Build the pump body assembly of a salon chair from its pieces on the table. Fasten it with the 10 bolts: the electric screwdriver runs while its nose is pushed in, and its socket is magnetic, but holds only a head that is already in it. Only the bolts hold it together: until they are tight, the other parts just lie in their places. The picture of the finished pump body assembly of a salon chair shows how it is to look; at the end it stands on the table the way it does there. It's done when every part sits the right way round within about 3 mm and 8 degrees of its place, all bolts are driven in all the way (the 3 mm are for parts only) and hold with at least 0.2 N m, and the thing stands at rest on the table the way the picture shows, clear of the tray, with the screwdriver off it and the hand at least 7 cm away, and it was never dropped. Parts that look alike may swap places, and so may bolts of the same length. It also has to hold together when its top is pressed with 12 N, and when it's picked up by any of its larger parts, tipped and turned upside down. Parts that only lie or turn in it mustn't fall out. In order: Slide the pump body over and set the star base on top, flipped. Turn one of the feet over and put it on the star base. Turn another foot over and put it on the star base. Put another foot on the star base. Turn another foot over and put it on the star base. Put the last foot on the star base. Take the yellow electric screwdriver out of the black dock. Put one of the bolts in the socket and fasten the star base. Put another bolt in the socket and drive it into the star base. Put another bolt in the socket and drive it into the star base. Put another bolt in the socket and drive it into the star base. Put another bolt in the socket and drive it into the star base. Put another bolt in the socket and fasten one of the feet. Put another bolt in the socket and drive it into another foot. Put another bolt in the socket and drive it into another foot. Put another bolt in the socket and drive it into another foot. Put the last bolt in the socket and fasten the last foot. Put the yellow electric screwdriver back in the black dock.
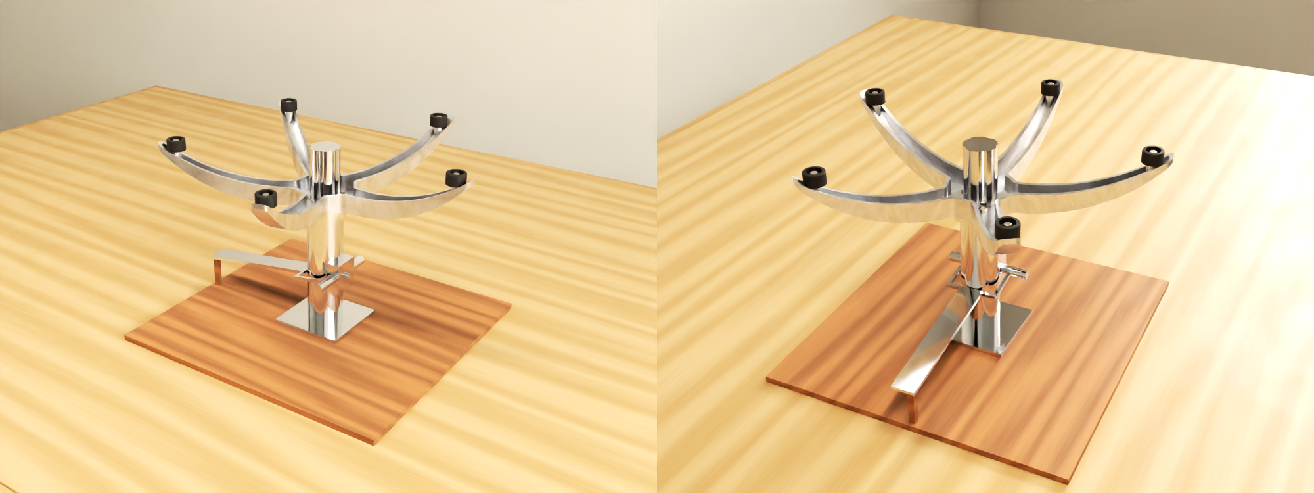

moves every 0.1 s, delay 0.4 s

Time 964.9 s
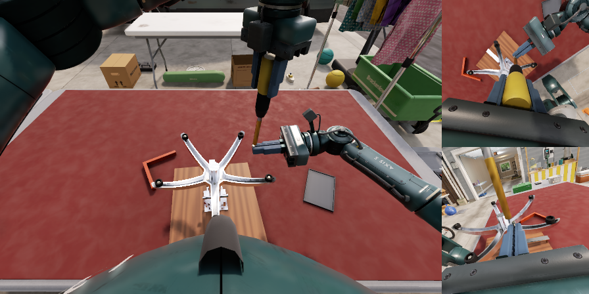C548 R524599335401516501501501600002e612585268 L524554334500600500563500422034e457514305 E500547

L501498500500472500500
L501498500500475500500
L501498500500481500500
R500500500500500499500 L500499501500487500500
L500500500500493500500
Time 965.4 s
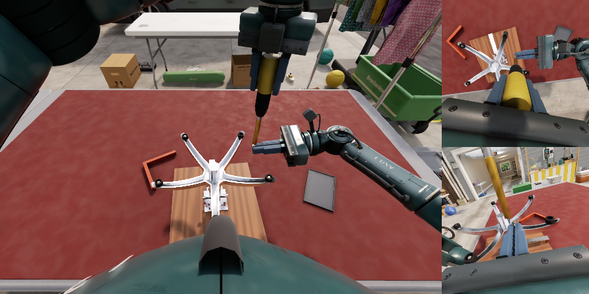C548 R524599336401516501501501600002e612585268 L525553334500600500594500467034e458513304 E500547

L500499500500497500500
hold
hold
hold
hold
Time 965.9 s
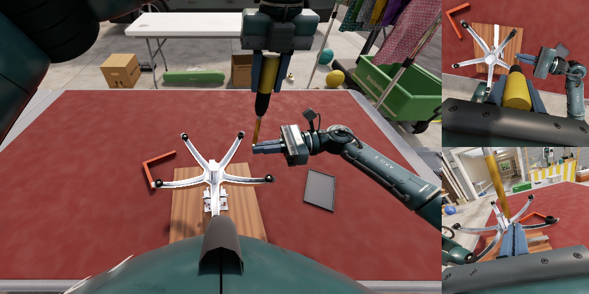C548 R524599336401517501501501600002e612585268 L525553334500600499600500497034e458512304 E500547

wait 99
R499498499496500500500
R499496498491500500500
R501494496487500500500
R502493495486500500500
R501494496490500500500
R501495498
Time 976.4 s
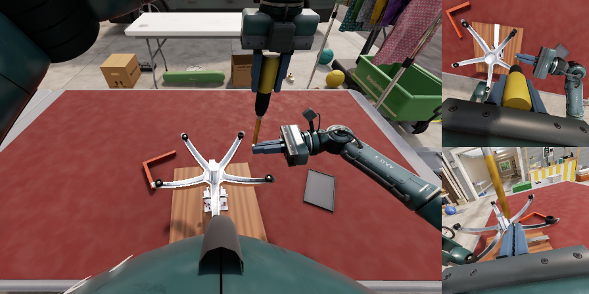C548 R524599336401517501501503600002e612585268 L525553334500600499600500498034e458512304 E500547

hold
hold
hold
L499500500
hold
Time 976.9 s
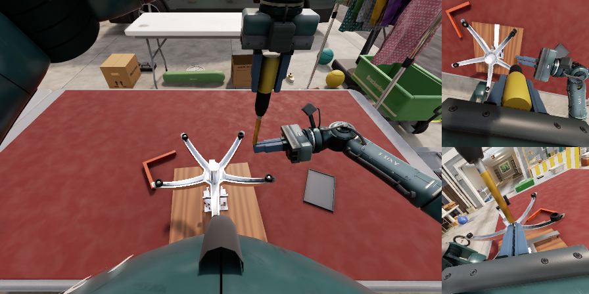C548 R525596334401516498501521598002e613582269 L525553334500600499600500498034e458512304 E500547

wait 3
R500499499
R500499499499500501500
R500499498
hold
R500499499504500500500
R500499499509500500500
